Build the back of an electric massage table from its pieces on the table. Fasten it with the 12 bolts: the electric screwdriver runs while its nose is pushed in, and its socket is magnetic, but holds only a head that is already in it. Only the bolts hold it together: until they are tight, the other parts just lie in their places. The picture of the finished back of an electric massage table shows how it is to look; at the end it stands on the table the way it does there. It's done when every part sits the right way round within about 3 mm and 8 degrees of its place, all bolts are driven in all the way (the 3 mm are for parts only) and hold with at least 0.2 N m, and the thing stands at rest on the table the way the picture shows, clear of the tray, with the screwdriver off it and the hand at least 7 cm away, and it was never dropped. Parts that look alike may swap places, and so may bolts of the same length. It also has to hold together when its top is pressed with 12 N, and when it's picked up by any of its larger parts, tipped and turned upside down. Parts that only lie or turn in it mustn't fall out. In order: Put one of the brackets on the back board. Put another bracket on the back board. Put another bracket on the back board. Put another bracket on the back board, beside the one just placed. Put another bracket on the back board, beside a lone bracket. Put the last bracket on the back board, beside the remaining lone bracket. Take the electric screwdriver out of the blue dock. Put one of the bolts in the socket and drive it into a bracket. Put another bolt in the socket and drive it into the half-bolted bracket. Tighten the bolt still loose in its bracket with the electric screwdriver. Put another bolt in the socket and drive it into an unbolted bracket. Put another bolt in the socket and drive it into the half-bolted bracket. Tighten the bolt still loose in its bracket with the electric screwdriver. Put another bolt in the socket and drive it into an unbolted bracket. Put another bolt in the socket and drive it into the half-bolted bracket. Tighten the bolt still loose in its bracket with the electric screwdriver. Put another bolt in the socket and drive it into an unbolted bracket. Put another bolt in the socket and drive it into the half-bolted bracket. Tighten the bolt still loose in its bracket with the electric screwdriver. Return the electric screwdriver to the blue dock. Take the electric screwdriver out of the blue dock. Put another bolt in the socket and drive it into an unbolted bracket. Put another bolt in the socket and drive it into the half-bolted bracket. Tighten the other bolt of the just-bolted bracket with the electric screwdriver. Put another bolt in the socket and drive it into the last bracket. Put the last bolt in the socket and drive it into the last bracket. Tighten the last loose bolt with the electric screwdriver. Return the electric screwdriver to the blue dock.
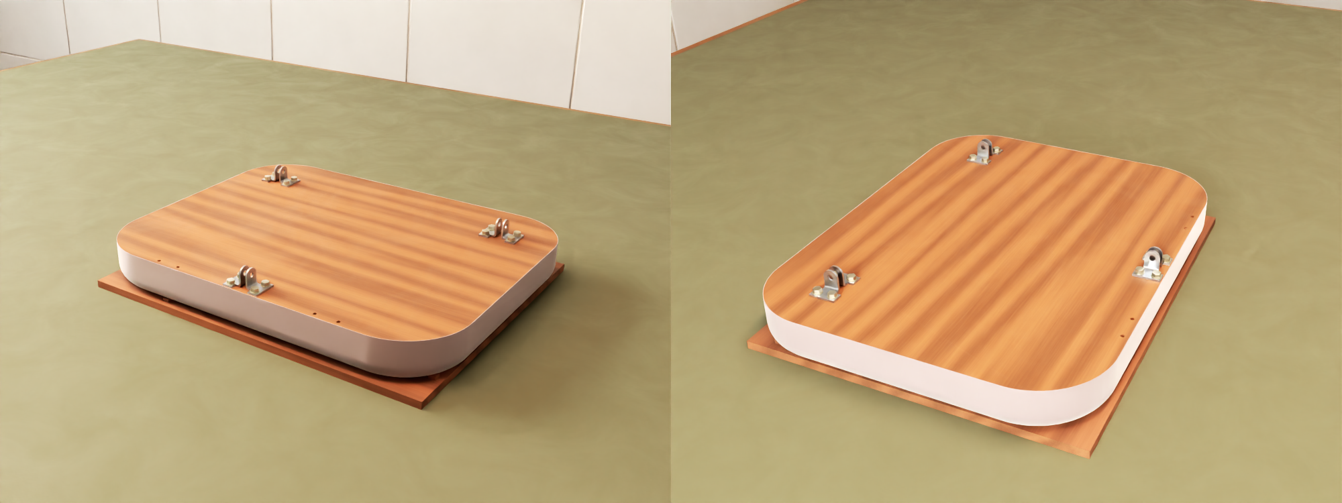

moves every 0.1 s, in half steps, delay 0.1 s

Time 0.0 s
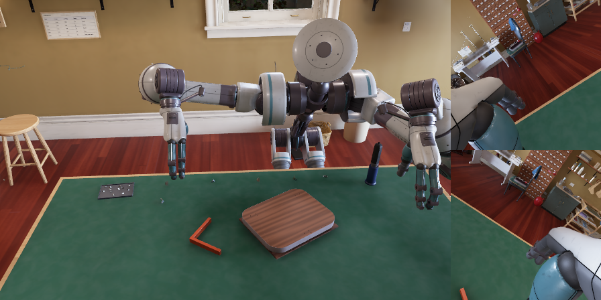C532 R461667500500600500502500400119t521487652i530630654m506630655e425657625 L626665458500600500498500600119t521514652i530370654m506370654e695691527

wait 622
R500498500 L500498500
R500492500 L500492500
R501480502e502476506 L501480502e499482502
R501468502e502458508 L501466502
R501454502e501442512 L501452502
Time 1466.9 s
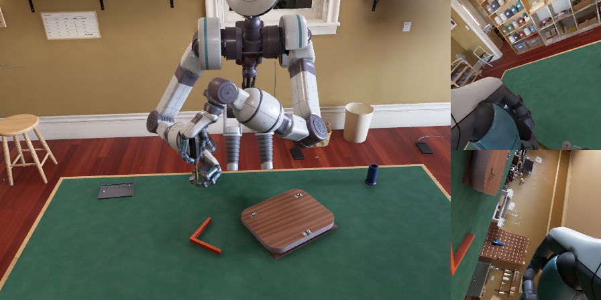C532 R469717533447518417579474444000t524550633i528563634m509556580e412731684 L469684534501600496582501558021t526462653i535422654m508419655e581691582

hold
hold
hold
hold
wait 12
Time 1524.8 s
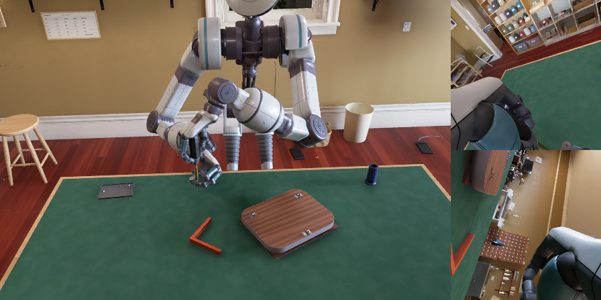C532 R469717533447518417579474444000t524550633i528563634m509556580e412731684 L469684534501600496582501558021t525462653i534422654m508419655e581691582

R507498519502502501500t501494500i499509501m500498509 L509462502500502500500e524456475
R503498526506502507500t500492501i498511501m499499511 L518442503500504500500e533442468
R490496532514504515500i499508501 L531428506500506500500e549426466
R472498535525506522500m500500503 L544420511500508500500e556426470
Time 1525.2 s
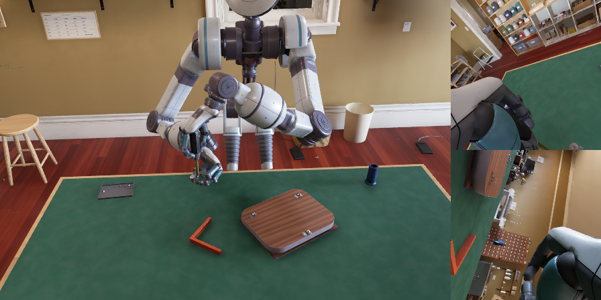C532 R469717537445518418579478442000t524544633i527573635m509554590e408729685 L472676534501600496583501556021t525462653i534422654m508419655e587680576

R451500532535508530500t500499500m500500502 L561420512500508500500e576420475
R435508528543508536500 L578432518501508502500e584440487
R424512525548506539500 L590444519502508501500
R422516526552504540500 L597458521502508499500
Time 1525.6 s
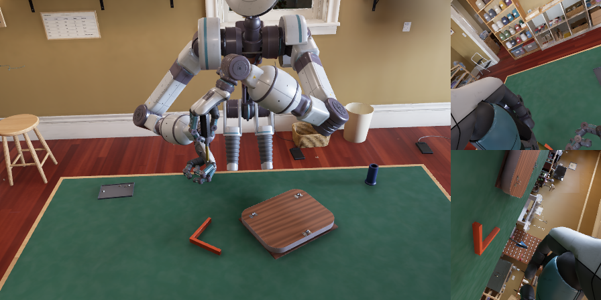C532 R460717543438523425578505437002t524542633i527575636m508554593e395718679 L482662537501600495585502552021t525462653i534422654m508419655e598669573

R420516524554504537500 L601468520502508499500
R420518524555502535500 L603478520502508499500
R420520526558498532500 L605488519502508499500
R420518526560494531500 L607496518502508499500
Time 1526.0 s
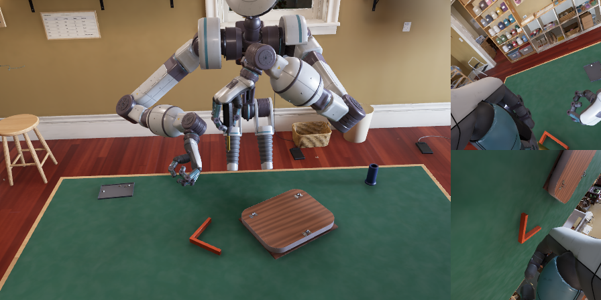C532 R444721549430530435570547446002t524542633i527575636m508554593e380701669 L502656541500600495588502547021t525462653i534422654m508419655e615668577

R420518524559492527500 L609506518502508499500
R419520522560490523500 L606512517502508499500
R419520522561488519500 L604522517501508498500
R418518525560486515500 L603532520501508498500
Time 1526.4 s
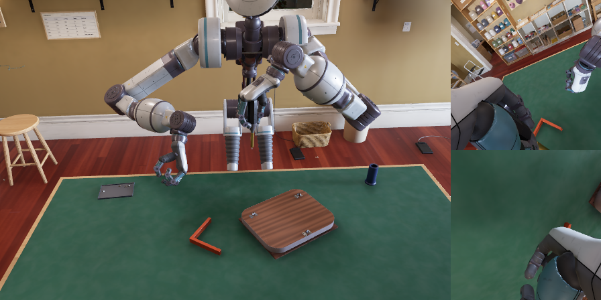C532 R426727555427542446559579481002t524542633i527575636m508554593e370682662 L526657545500600495591502541021t525462653i534422654m508419655e637673588

R416520525559484511500 L598542519502508499500
R414524526560482506500 L594548518502508499500
R412526526560480500500 L589556515502508499500
R411526524559478494500 L583566515501508498500
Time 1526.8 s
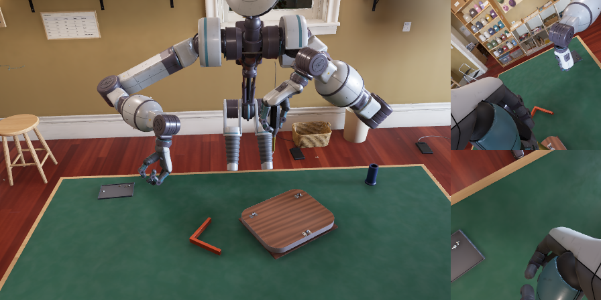C532 R411731560430555455553583517002t524542633i527575636m508554593e366674661 L544665549500600496593502537021t525462653i534422654m508419655e649677599

R409526523557476489500 L576574514500508500500
R408524519555476483500 L569576516500508500500
R406526520554474477500 L562582514502508499500
R406530522550474470500 L551590511501508498500
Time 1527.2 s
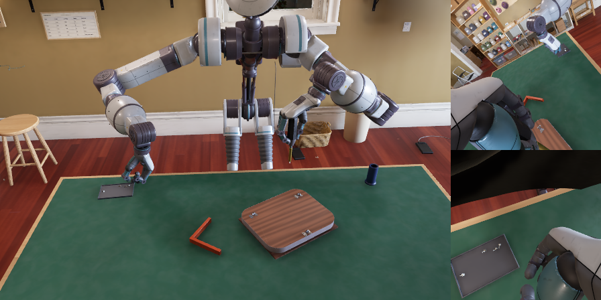C532 R391737567444577471552560561002t524542633i527575636m508554593e364666660 L561681552499600495595502531021t525462653i534422654m508419655e665684619

R405536524544474463500 L541598507501508498500
R405536524536474457500 L531600506499508498500
R414538519529478455500 L524596504500508500500
R428538516524482458500 L515586502500506500500
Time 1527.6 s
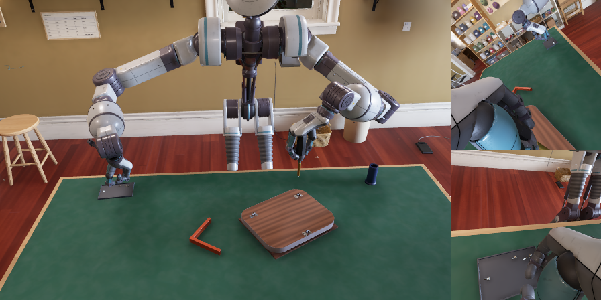C532 R376744571468594486550529582002t524542633i527575636m508554593e363665660 L569699553500600496597501526021t525462653i534422654m508419655e670688629

R447536512518484466500 L510568499500506500500
R465528510512490476500 L506546500
R481518505506494486500e506506486 L503524503
L503510503
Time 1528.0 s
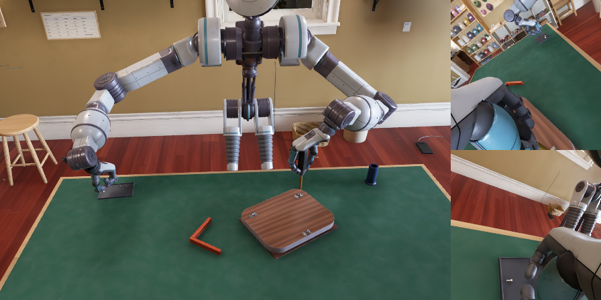C532 R365752575497600497545504589002t524542633i527575636m508554593e366670655 L571715553500600496598501522021t525462653i534422654m508419655e671693636

L501500502
L500498500
hold
hold
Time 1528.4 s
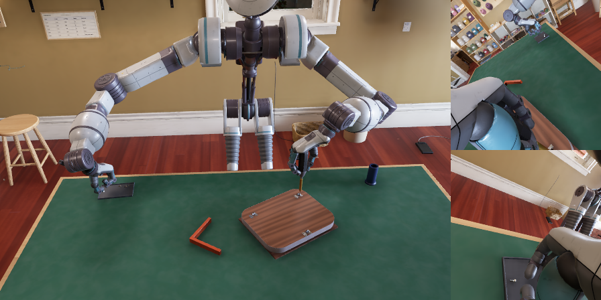C532 R364752575498600498544503590002t524542633i527575636m508554593e366669655 L571715554500600496598501522021t525462653i534422654m508419655e671693636

hold
hold
hold
hold
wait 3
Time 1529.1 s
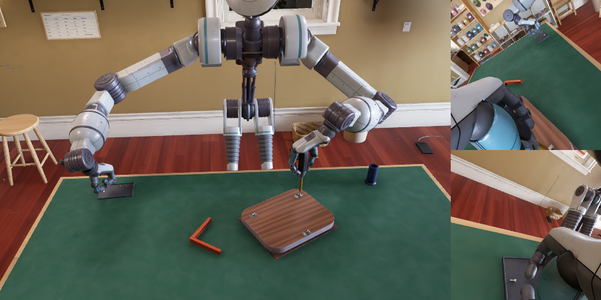C532 R364752575497600498544503590002t524542633i527575636m508554593e366669655 L571715553500600496598501522021t525462653i534422654m508419655e671693636

hold
hold
hold
hold
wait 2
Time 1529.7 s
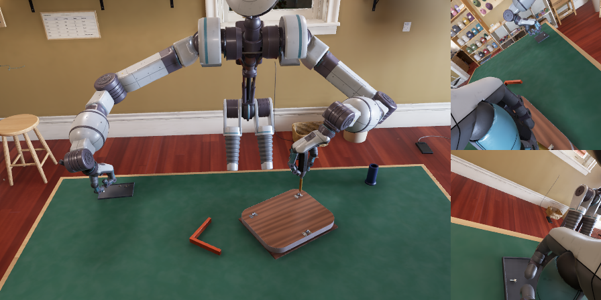C532 R364752575497600498544503590002t524542633i527575636m508554593e366669655 L571715553500600496598501522021t525462653i534422654m508419655e671693636

hold
hold
hold
hold
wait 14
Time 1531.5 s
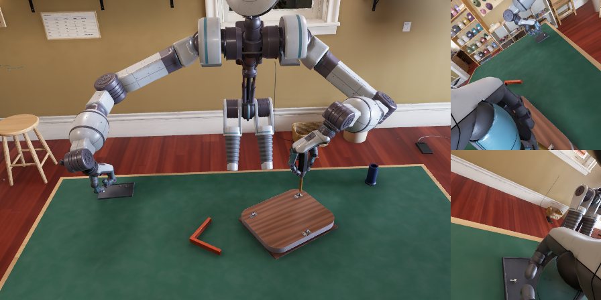C532 R364752575497600498544503590002t524542633i527575636m508554593e366669655 L571715553500600496598501522021t525462653i534422654m508419655e671693636

hold
hold
hold
hold
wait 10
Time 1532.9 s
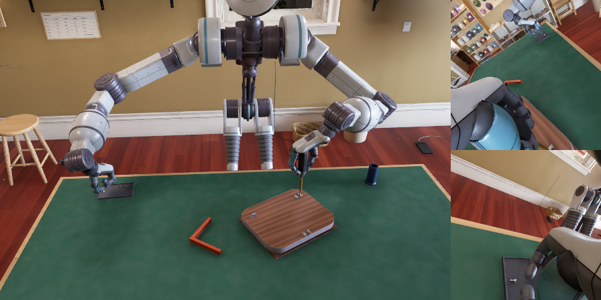C532 R364752575497600498544503590002t524542633i527575636m508554593e366669655 L571715553500600496598501522021t525462653i534422654m508419655e671693636

hold
hold
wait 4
R498500501 Lt499475491
R497502503 L502500501
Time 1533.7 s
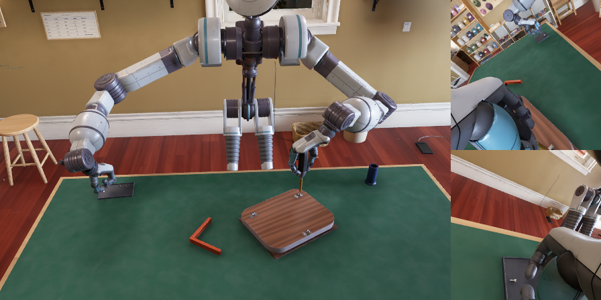C532 R364752575497600498544503590002t524542633i527575636m508554593e366669655 L571715553500600496598501522021t525462653i534422654m508419655e671693636

R497504505 L504502501
R496508509 L507506502
R493510512 L507510502
R492514515 L507512502
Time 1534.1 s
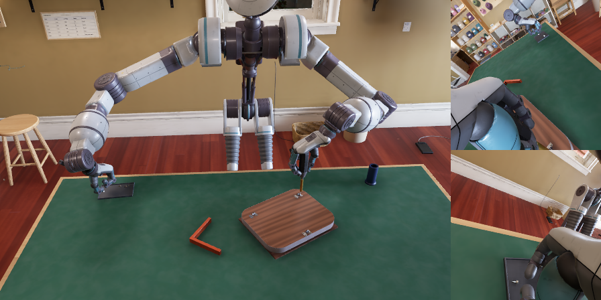C532 R363754577497600498544503590002t524542633i527575636m508554593e366669656 L573717554500600496598501522021t525462653i534422654m508419655e671693638

R491516513 L505512503
R492518510 L504510501
R494518508 L502508501
R497516505
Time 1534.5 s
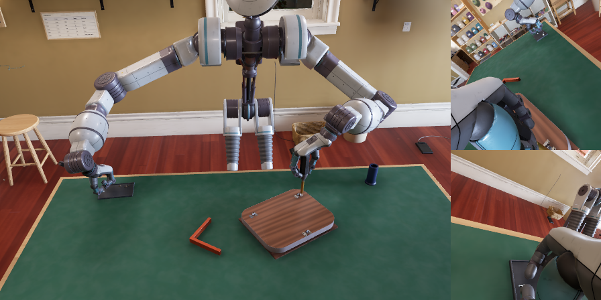C532 R362757579497600498544503590002t524542633i527575636m508554593e365669657 L574719554500600496598501522021t525462653i534422654m508419655e672693639

R501514502
R500510500 L500498500
R500506500t500503500i500498500
Rt500506500i500496500
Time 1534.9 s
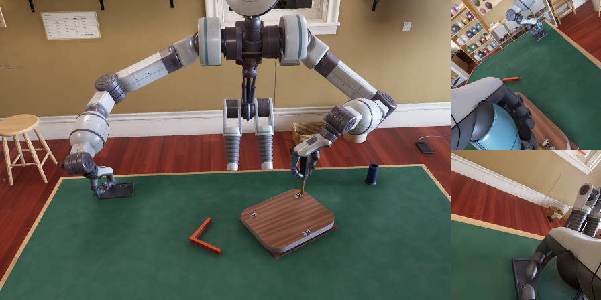C532 R362759579497600498544503590001t524542633i527574635m508554593e366670657 L574720554500600496598501522021t525462653i534422654m508419655e672693639

Rt500505500
Rt500504500i500496501
R500504500t500503500i500496501
Rt500503500i500496501
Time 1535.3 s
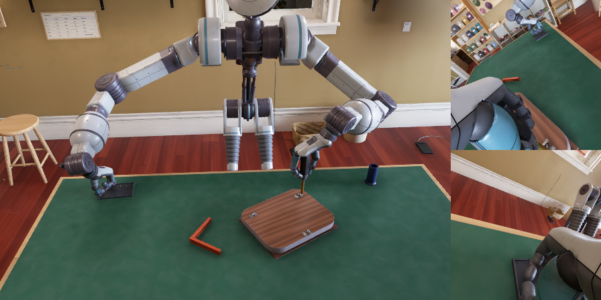C532 R362759579497600498544503590000t524547633i527570635m508554593e366670657 L574720554500600496598501522021t525462653i534422654m508419655e672693639

Rt500500499i500500499m500500499
Rt501502498i501499498m500500497
Rm500499496
Rt500503499i500497500m500500496
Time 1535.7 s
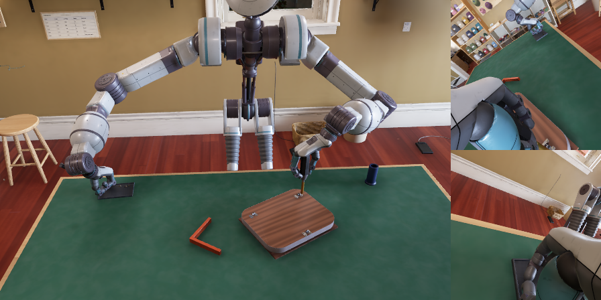C532 R362759579497600498544503590000t524548632i528569634m508554590e366670657 L574720554500600496598501522021t525462653i534422654m508419655e672693639

Rt500503499i500496499m500500496
Rt500504499m500500496
Rm500500496
Rm500500496
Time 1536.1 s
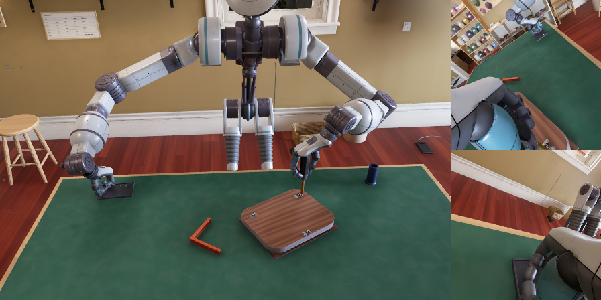C532 R362759579497600498544503590000t524548633i527569635m508554586e366670657 L574720554500600496598501522021t525462653i534422654m508419655e672693639

Rm500500496
Rm500500496
Rm500501497
hold
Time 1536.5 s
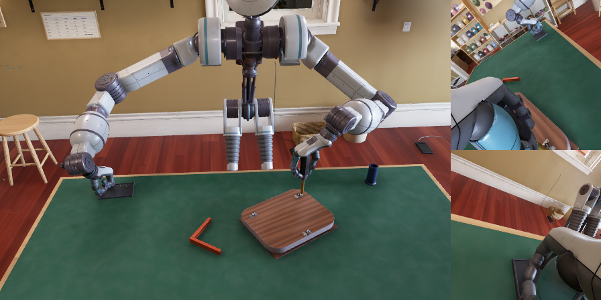C532 R362759579497600498544503590000t524549633i527569635m509554581e366670657 L574720554500600496598501522021t525462653i534422654m508419655e672693639

Rm500502498
Re513542511
hold
hold
Rt501504498
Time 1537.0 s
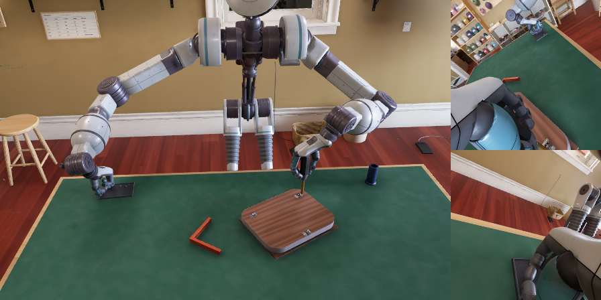C532 R362759579498600498544503590000t524548633i527569634m509556578e367675659 L574720554500600496598501522021t525462653i534422654m508419655e672694639

hold
hold
hold
Ri500498499
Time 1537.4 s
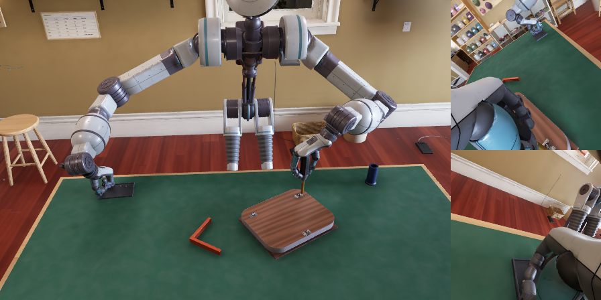C532 R362759579497600498544503590000t524550632i528567634m509556578e368675659 L574720554500600496598501522021t525462653i534422654m508419655e672693639

Ri500498500
hold
hold
hold
Ri500498499
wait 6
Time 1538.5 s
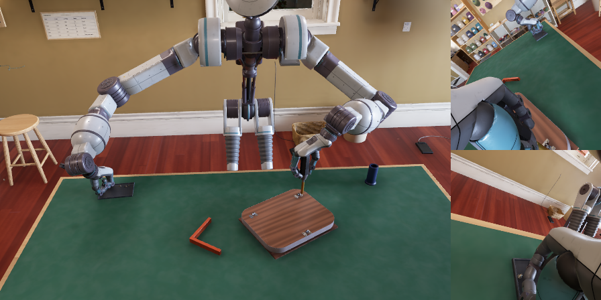C532 R362759579497600498544503590000t524550632i528567633m509556578e368675659 L574720554500600496598501522021t525462653i534422654m508419655e672693639

hold
hold
hold
hold
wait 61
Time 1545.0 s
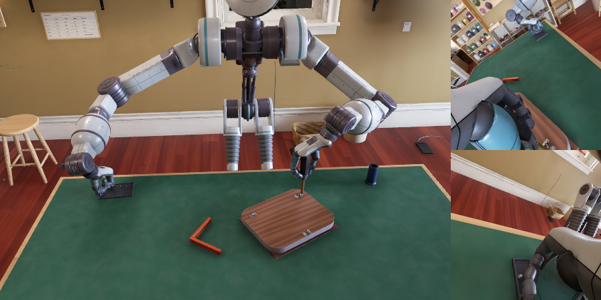C532 R362759579497600498544503590000t524550632i528567633m509556578e368675659 L574720554500600496598501522021t525462653i534422654m508419655e672693639

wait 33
Ri500499500m500500501
Rt500498500i500502501m500499506
Rt500495501i499505502m500498512 L498500501
Rt500494501i499506502m500500508
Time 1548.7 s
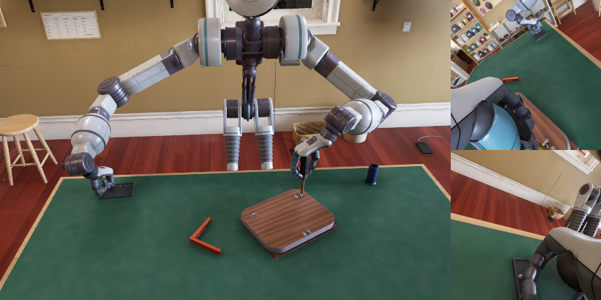C532 R362759579497600498544503590000t524549632i528567634m509555582e368675659 L574720554500600496598501522021t525462653i534422654m508419655e672693639

Ri499506502m500501505
Ri499506502m500500503
R501500502i499505502m500500503
R500496500i499505502
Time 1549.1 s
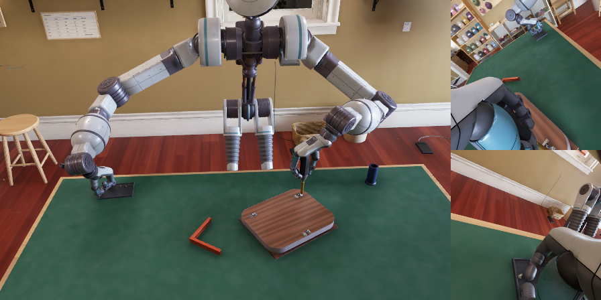C532 R362759579497600498544503590000t524544633i527572634m509555591e368675658 L573720554500600496598501522021t525462653i534422654m508419655e672694639

R500488500499502502500t500499500i499505502m500500502
R501480502495508505500 L500500500
R501476504492518508500i500499500
R501476504489526511500i500497499 L501500502
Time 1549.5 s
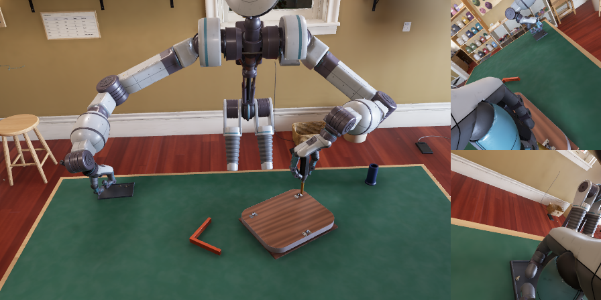C532 R362756579494600496547506588002t524544633i526577636m509555593e366674660 L573720554500600496598501522021t525462653i534422654m508419655e672694639

R501480504487532514500
R501484504487536514500 L498500501
R499490504487538512500
R499492502486538510500
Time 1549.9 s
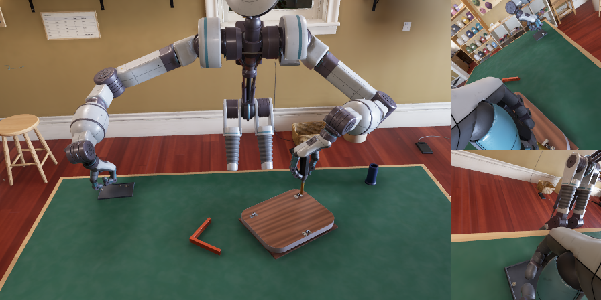C532 R362753580482598490565519574001t524543633i527574636m509555593e363667666 L573721554500600496598501522021t525462653i534422654m508419655e672694639

R499492502488536509500 L499500498
R499492504489538507500
R499494504489538505500 L498500499
R497494503489538505500
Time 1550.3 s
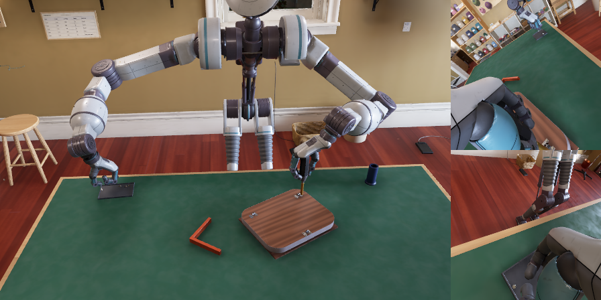C532 R361751580472595489580529552001t524543633i527574636m509555593e360659672 L573721554500600496598501522021t525462653i534422654m508419655e672694639

R499494502489538505500 L498500501
R497494503488540503500
R497494503490540501500
R496494501490538501500
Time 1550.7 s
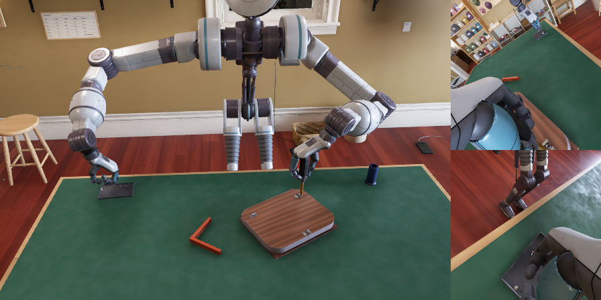C532 R360750581466593491590536526001t524543633i527574636m509555593e357646675 L573721554500600496598501522021t525462653i534422654m508419655e671694639

R496494501492538500500
R496496501491538498500
R494496502491540498500
R492496502491540498500
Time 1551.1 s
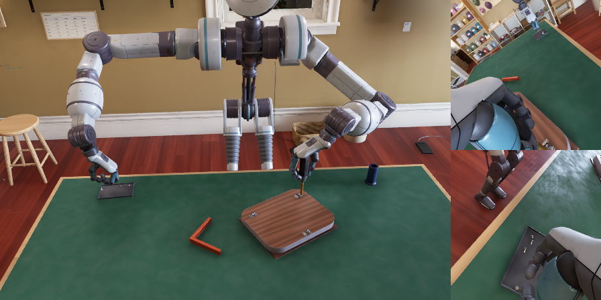C532 R360749581463593496593537494001t524543633i527574636m509555593e357622670 L573721554500600496598501522021t525462653i534422654m508419655e671694639

R493496504491540496500e529816674
R493498504491540496500
R463496525491554498500
R418480543491572505500 L498496501
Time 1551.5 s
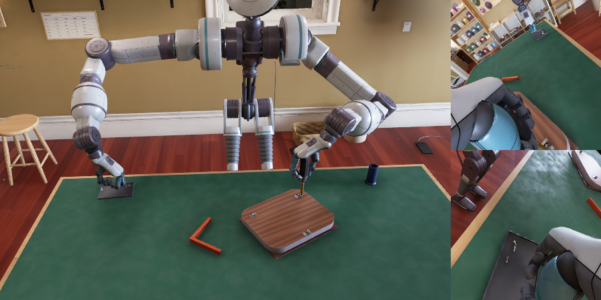C532 R369751575468595496594531483001t524543633i527574636m509555593e357645679 L573721554500600496598501522021t525462653i534422654m508419655e671694639

R410478558491582505500
R427484553492576502500
R464494528493558498500
R492498500493542498500
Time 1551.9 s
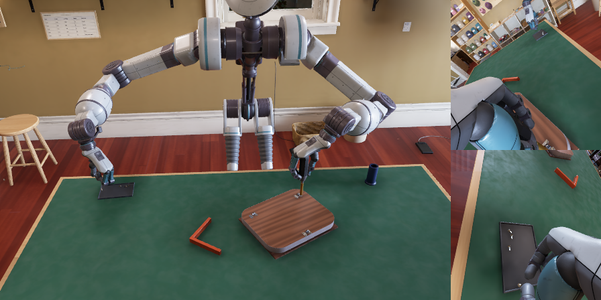C532 R357747584470595506576528441001t524543633i527574636m509555593e364671701 L573721554500600495598501522021t525462653i534422654m508419655e671694639

R496502499495540495500
R494500502495538495500
R493502506492538494500
R493502506492538494500
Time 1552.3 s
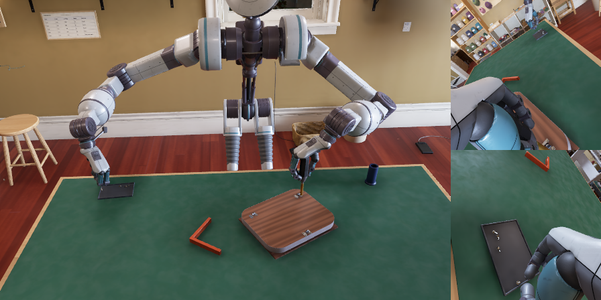C532 R356748584476597510558522421001t524543633i527574636m509555593e367676706 L573721554500600496598501522021t525462653i534422654m508419655e671694639

R495502505492540494500
R494500502492540494500
R494502502492538494500
R495504504492538494500
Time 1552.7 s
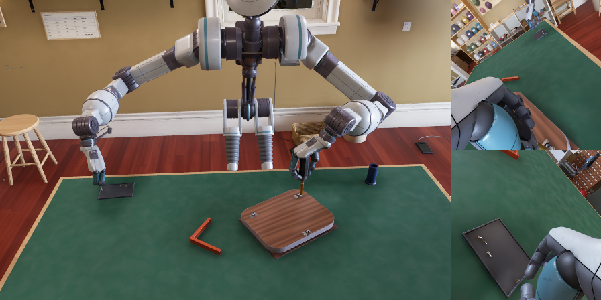C532 R355748584483598511537517409001t524543633i527574636m509555593e371681711 L573721554500600496598501522021t525462653i534422654m508419655e671694639

R495504504492538494500
R495504504492538494500
R495506504492538494500
R497506503492540494500
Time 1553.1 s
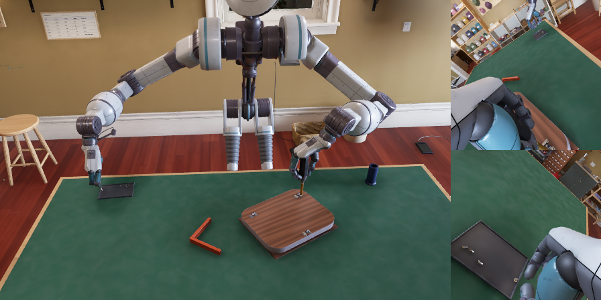C532 R355749585491599509508510401001t524543633i527574636m509555593e377689716 L573721554500600496598501522021t525462653i534422654m508419655e671694639

R497506503490540494500
R497506503490538494500
R499506502490536494500
R499504502490534494500
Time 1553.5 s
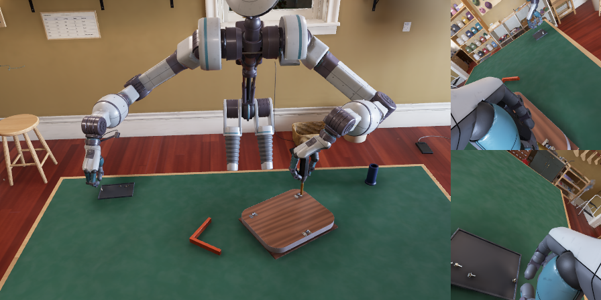C532 R354750585498600504481504402001t524543633i527574636m509555593e383697720 L573721554500600496598501522021t525462653i534422654m508419655e671694639

R499504502493526496500
R501502502496518499500
R500500500498510501500
R500502500
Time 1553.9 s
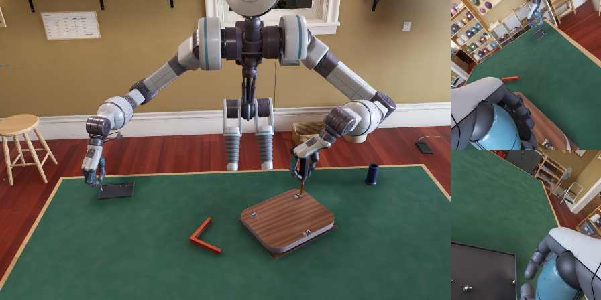C532 R354751585500600501467501405001t524543633i527574636m509555593e387702721 L573721554500600496598501522021t525462653i534422654m508419655e671694639

hold
hold
hold
Re526534491 Le492510500
hold
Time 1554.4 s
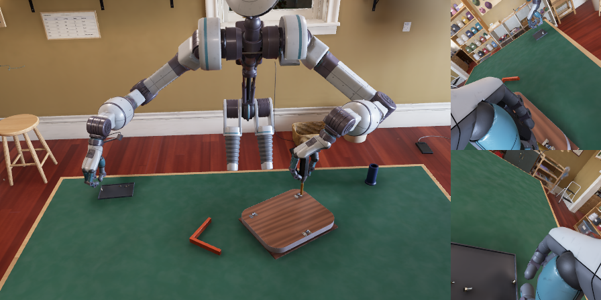C532 R354751585500600501467501406001t524543633i527574636m509555593e388702721 L573721554500600496598501522021t525462653i534422654m508419655e671694639

hold
L502496499500500500500
hold
hold
